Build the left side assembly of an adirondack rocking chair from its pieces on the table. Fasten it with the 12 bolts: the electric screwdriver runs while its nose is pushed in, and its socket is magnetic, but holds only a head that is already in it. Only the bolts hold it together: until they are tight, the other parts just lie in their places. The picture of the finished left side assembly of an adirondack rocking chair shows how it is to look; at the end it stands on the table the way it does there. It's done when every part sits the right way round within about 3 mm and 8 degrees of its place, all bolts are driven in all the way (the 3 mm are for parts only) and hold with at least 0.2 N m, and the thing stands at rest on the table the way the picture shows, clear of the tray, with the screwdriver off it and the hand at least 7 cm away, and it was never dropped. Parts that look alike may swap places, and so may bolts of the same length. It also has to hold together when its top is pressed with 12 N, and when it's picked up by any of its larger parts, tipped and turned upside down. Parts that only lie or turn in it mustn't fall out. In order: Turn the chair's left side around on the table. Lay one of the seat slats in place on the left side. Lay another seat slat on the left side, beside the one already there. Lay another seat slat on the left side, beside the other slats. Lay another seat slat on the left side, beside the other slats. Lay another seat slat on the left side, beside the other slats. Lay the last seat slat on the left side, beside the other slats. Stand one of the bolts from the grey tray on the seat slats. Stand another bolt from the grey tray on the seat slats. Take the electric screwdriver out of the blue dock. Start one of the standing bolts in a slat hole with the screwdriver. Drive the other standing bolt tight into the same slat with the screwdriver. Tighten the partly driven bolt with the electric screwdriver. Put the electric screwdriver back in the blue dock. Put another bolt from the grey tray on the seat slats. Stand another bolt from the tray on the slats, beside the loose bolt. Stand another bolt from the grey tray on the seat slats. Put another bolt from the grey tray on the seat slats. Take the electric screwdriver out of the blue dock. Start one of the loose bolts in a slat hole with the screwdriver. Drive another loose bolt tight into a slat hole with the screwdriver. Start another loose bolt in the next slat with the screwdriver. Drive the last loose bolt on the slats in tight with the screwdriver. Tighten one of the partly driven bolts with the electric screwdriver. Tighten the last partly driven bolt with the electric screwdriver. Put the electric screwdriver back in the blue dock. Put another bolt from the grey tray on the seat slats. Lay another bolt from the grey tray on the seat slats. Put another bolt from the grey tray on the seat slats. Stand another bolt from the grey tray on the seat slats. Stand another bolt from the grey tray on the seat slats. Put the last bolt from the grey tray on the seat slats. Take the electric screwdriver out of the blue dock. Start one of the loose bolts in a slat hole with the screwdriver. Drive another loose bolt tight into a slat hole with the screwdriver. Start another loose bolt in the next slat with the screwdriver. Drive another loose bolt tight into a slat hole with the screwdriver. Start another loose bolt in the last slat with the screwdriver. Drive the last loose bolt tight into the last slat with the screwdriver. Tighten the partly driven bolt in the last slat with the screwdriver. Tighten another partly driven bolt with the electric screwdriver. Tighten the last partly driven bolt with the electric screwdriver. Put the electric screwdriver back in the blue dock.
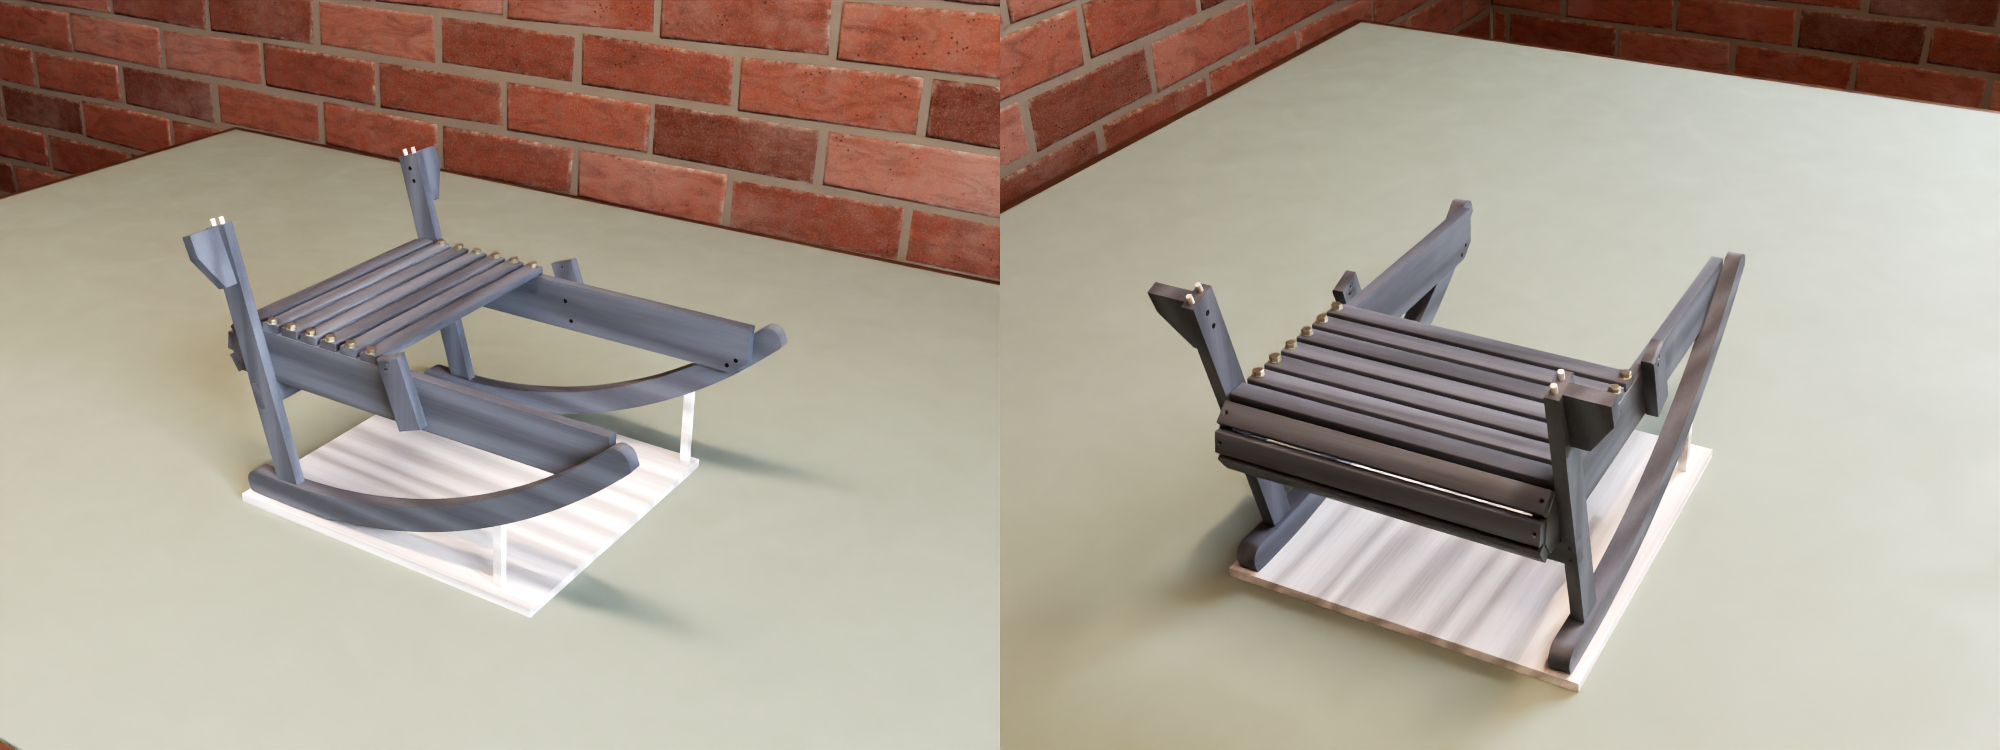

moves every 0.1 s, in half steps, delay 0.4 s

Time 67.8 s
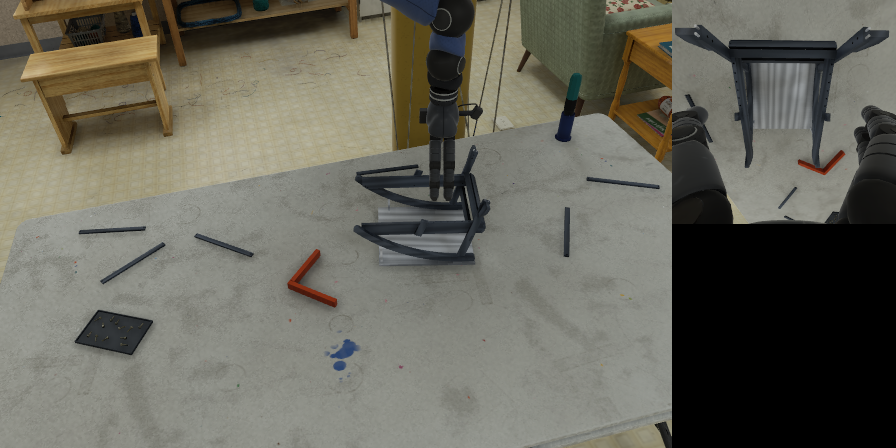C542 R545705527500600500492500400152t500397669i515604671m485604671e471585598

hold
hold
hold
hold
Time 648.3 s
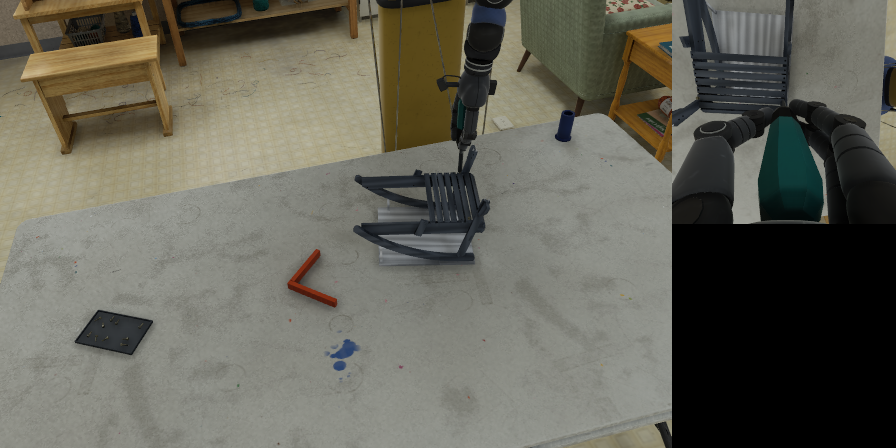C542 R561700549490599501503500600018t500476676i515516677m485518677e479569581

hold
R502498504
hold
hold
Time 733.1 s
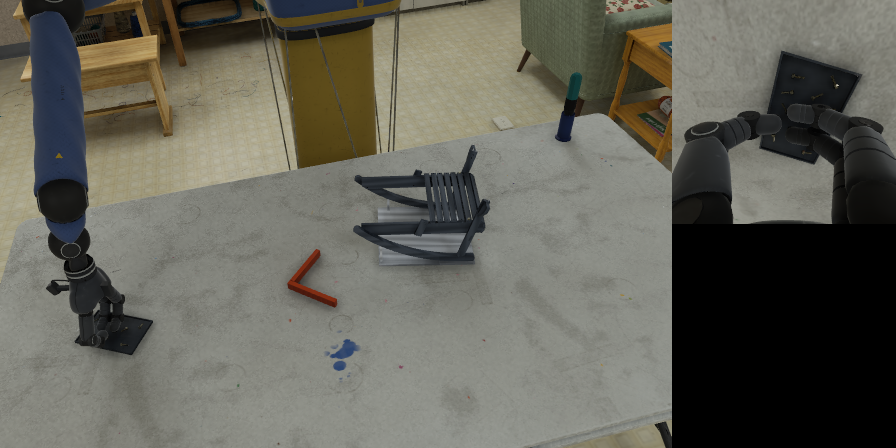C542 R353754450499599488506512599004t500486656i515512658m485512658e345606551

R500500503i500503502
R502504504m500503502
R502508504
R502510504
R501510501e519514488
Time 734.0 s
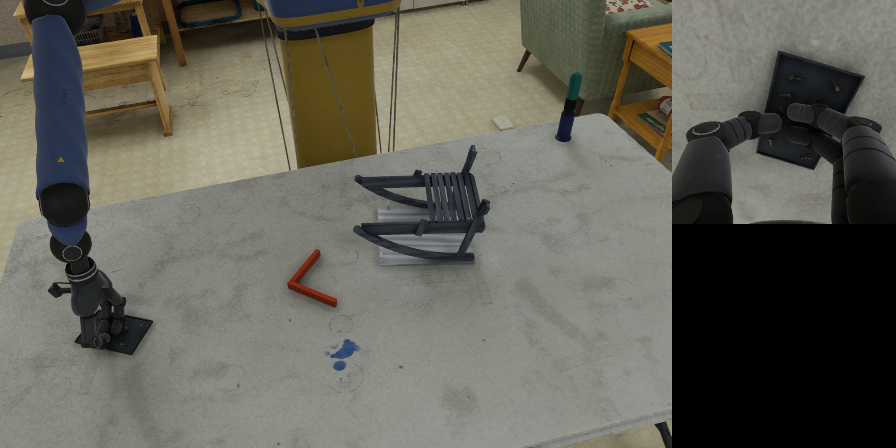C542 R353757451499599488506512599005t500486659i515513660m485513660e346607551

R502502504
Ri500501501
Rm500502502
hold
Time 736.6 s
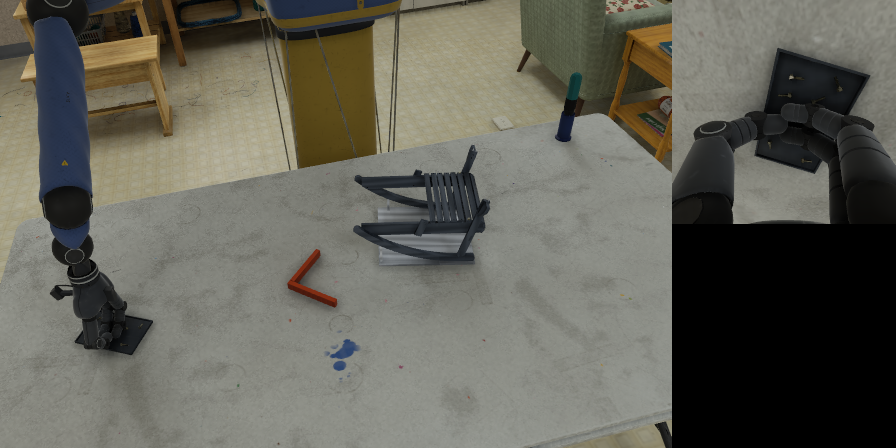C542 R353759451499599488506512599000t500493657i515506659m485506658e347608550

R500494503
R503488503
R503486503
R501486501i500499500
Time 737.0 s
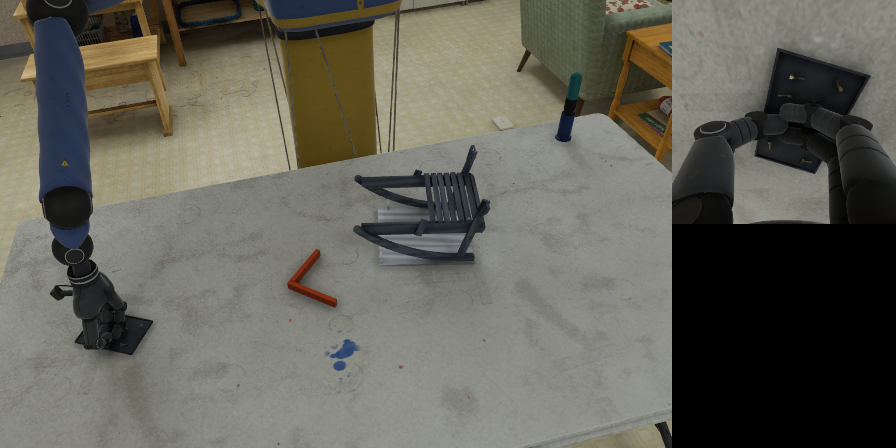C542 R353759451499599488506512599000t500493657i515504658m485505658e347608550

R500486503
R500488503t500502499
R500492503
Rm500498500
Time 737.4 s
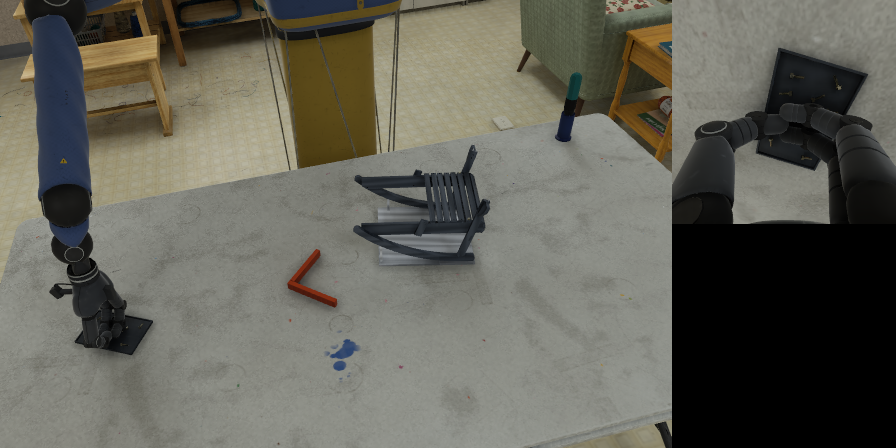C542 R353757451499599488506512599000t500494657i515504658m485505659e346607551

hold
hold
Rt500502499
hold
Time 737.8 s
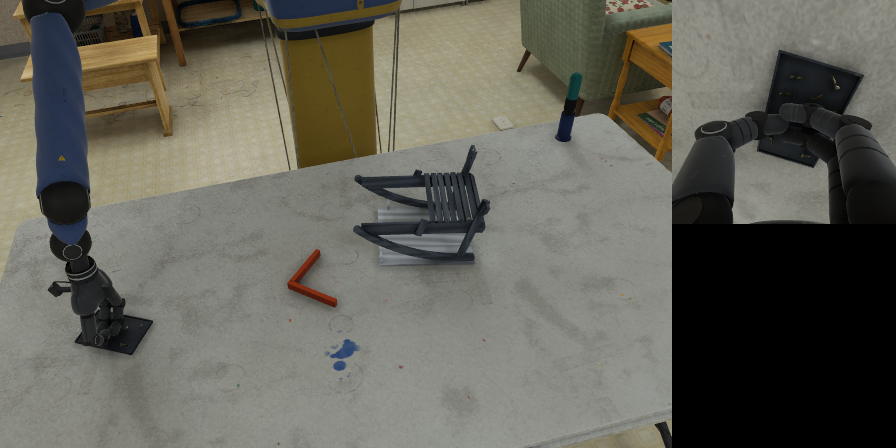C542 R353756451499599488506512599000t500494657i515504659m485505659e345606551

hold
hold
Rm500499499
R504494504t500503499m500498499
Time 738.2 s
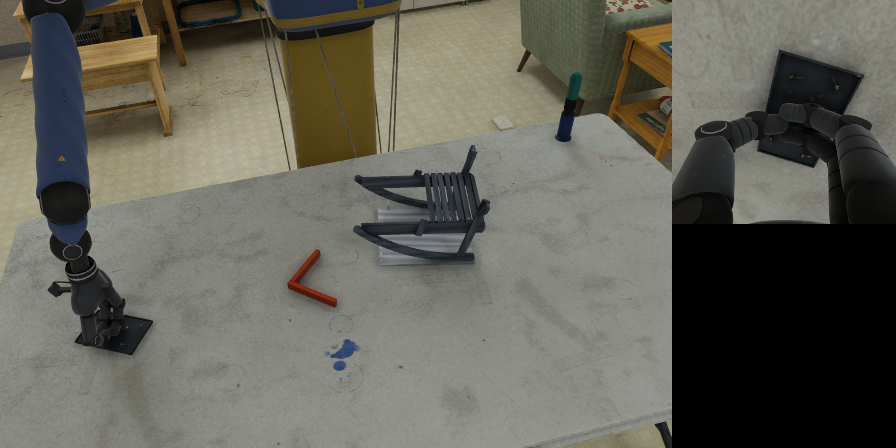C542 R353756451499599488506512599000t500493657i515504659m485505659e345606551

R512490508t500503498m500497498
R524484515500498500500m500497499
R539476520500496500500
R553468525501496501500
R570462533503494500500t500502499
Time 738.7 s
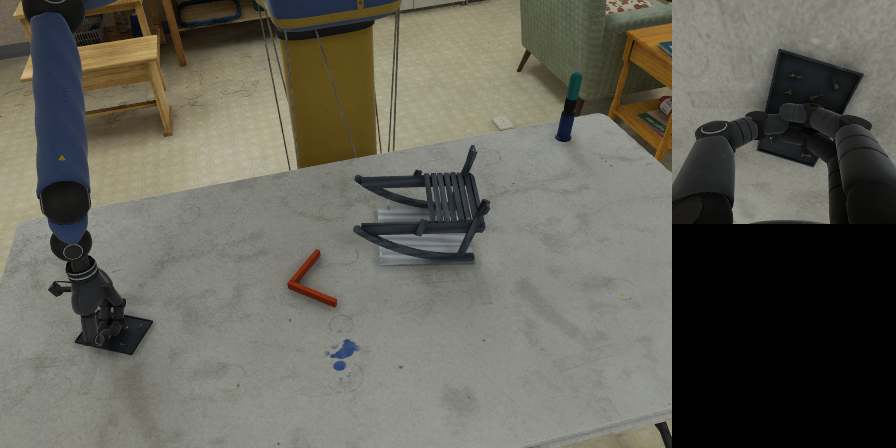C542 R353756451499599488506512599000t500494658i515504659m485506659e345606551

R583458534501492499500m500498499
R587456539503492500500e505476494
R589454540503492500500
R589452540503490500500
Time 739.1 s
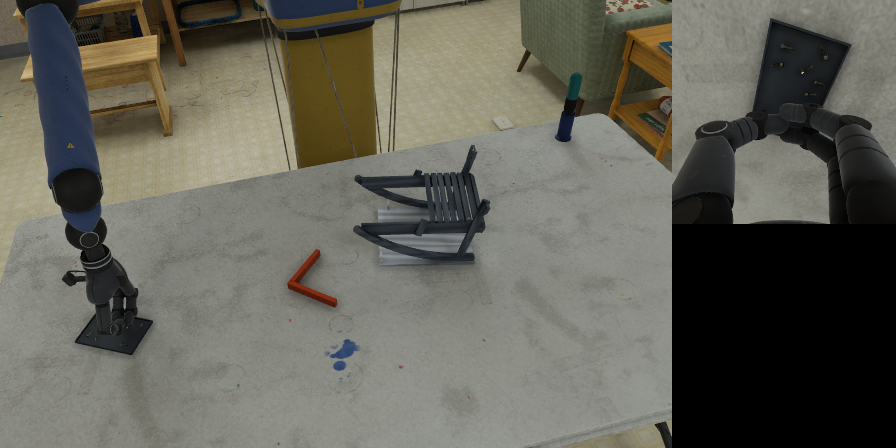C542 R363751455499599488503512599000t500494657i515504659m485505659e343602552

R586452540503490500500
R587450539504492498500
R586452537504492498500e519478485
R589454537503490500500
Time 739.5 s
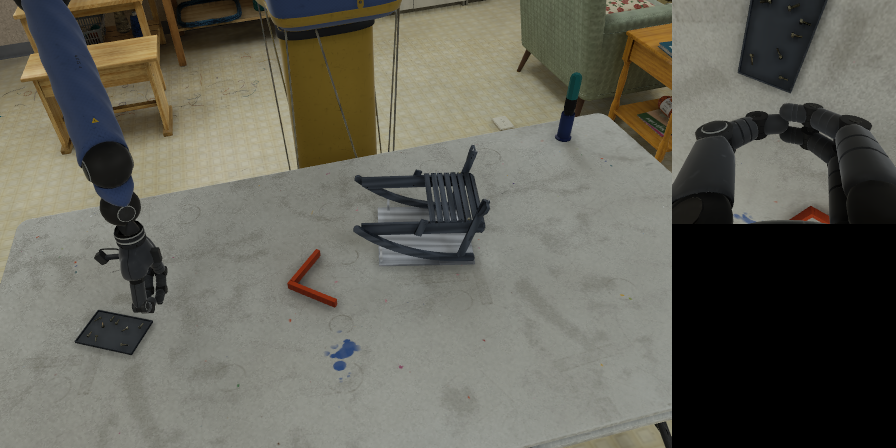C542 R382742463500599489497511599000t500494658i515504659m485506659e341596553

R592454537503490500500
R592454537503492500500
R590454536503492500500e533482476
R593462538503492500500
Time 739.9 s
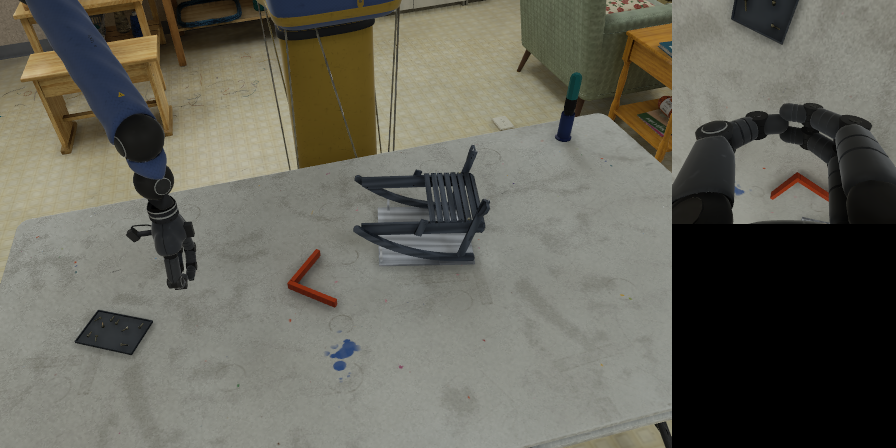C542 R401732470501600490490510599000t500494658i515504659m485506659e342590552

R594470540503492500500
R593478544503490500500e545496473
R595482543503490500500
R597492543503492500500
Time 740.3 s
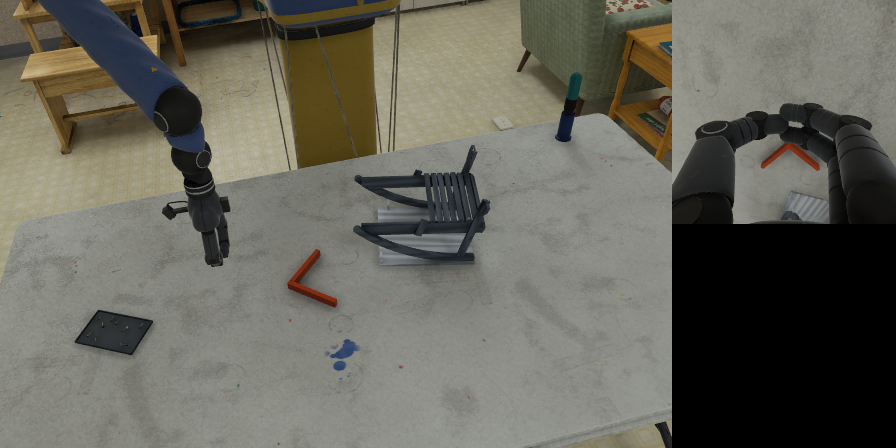C542 R421722477501600491484509598000t500494658i515504659m485506659e347586548

R599500544503492500500e561508467
R599498544503490500500
R597496545503490500500
R597496545503492500500e569506471
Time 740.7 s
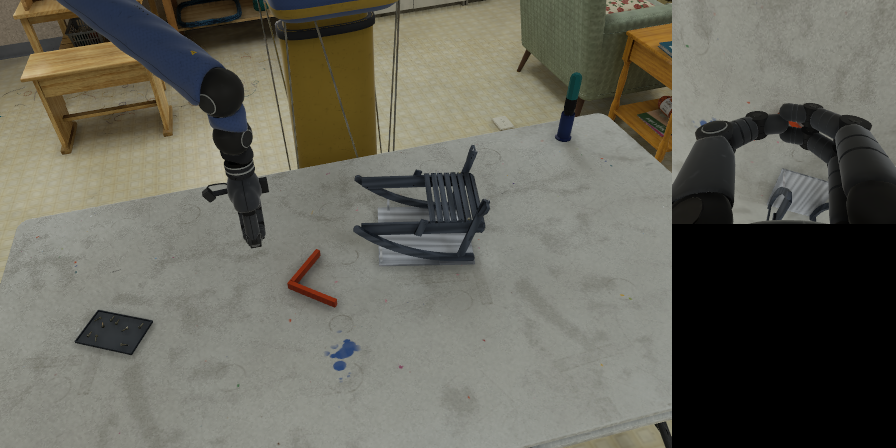C542 R439718485502600493478508597000t500494658i515504659m485506659e356583542

R599496544501492499500
R600496542500492500500
R596500544501490501500e580510474
R597496543503490500500
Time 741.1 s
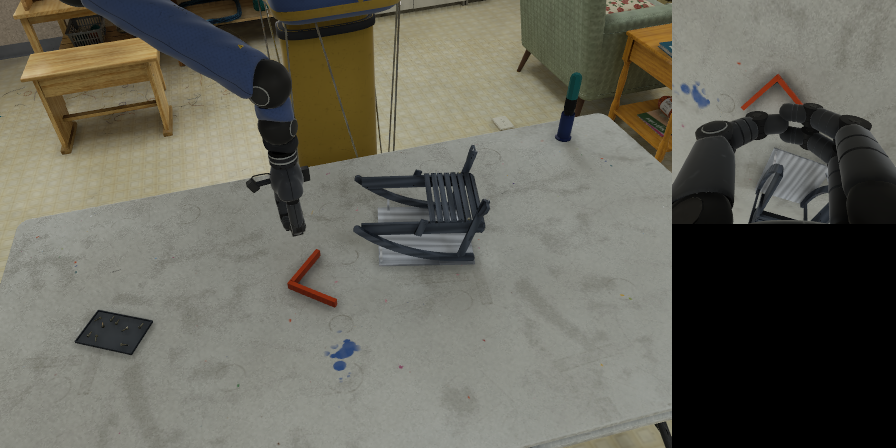C542 R463719495502600495470505595000t500494658i515504659m485506659e370585535

R596496544503492500500
R597494543500492500500e586506482
R596498544500492500500
R599498544503490500500
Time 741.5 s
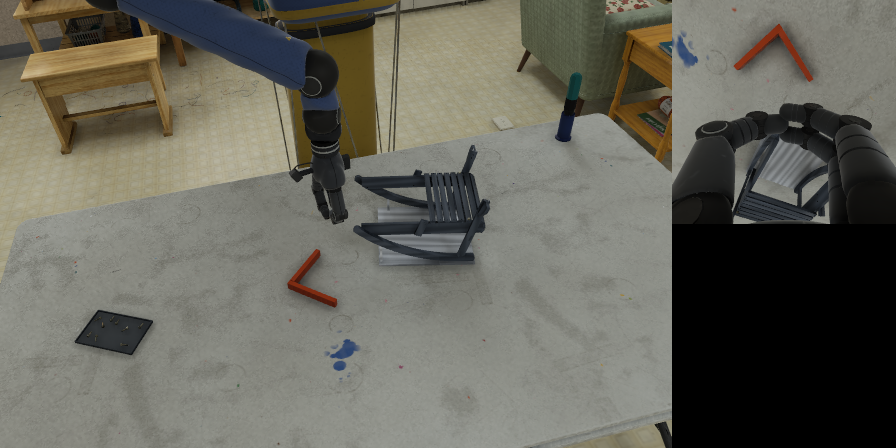C542 R485719503502600496464504593000t500494658i515504659m485506659e387586529

R597500543501490501500
R596496541500492500500e592506493
R595496543500492500500
R596494541500492500500
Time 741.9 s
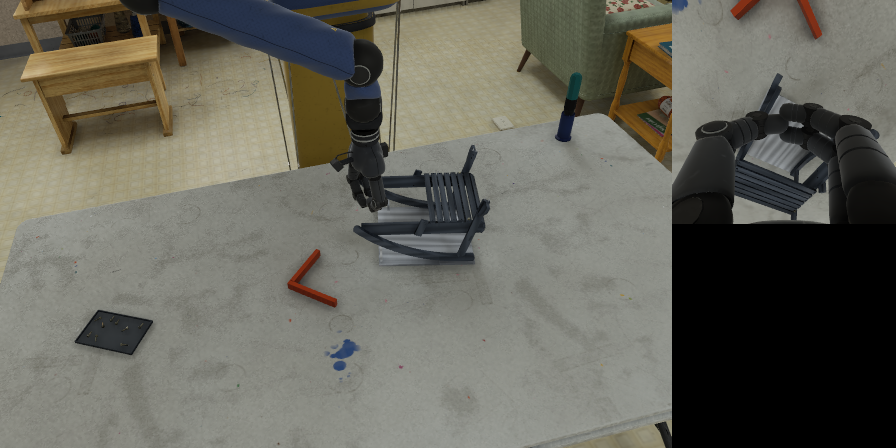C542 R506719512502600497458503591000t500494658i515504659m485506659e405587524

R597494543501492501500
R596498544503490500500
R593498544501490499500e591508509
R589500543500492500500
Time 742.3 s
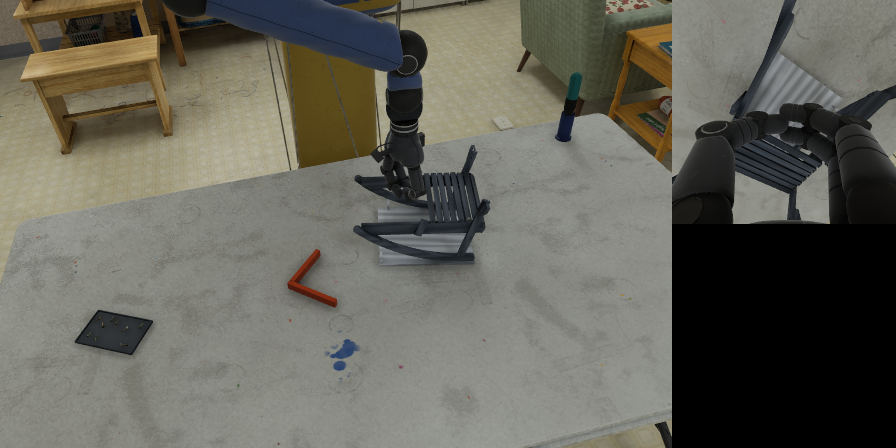C542 R527719520502600498452502588000t500494658i515504659m485506659e426589522

R583500540500492500500
R573496531500494500500
R554500524500496500500
R534500516
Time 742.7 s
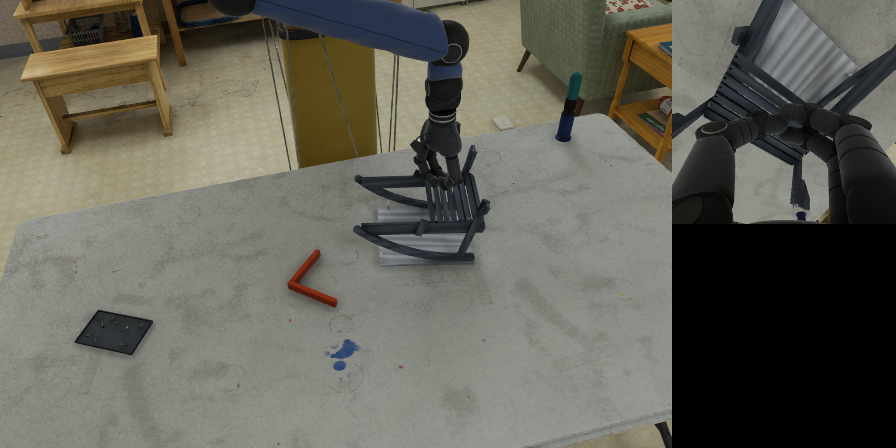C542 R548719529501600500446501584000t500494658i515504659m485506659e446590523

R519498509500498500500
R507498504
hold
R502498504
